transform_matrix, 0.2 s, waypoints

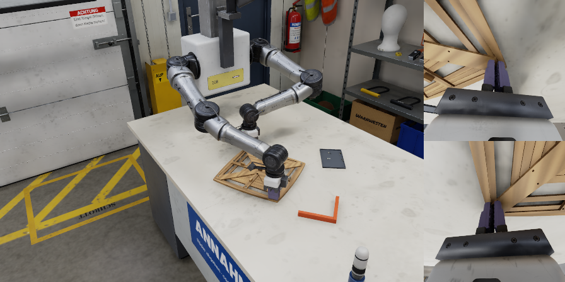R 702 -174 26, 0 0 -100, -56 83 0, 5. L 356 -48 26, 0 0 -100, -97 23 0, 5. Base. Camera 1524 -852 896, -77 40 -51, 49 87 -6
right matrix: -0.831 -0.556 -0.001 0.702 -0.556 0.831 0.005 -0.174 -0.002 0.004 -1.000 0.026; gripper: 0.005
left matrix: -0.235 -0.972 -0.001 0.356 -0.972 0.235 -0.001 -0.048 0.001 0.000 -1.000 0.026; gripper: 0.005
base: 0.000 0.000 0.000

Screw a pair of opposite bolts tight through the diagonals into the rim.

right matrix: -0.995 -0.097 0.001 0.702 -0.097 0.995 0.005 -0.174 -0.002 0.004 -1.000 0.026; gripper: 0.006
left matrix: -0.664 -0.748 0.000 0.356 -0.748 0.664 -0.001 -0.048 0.001 0.000 -1.000 0.025; gripper: 0.006
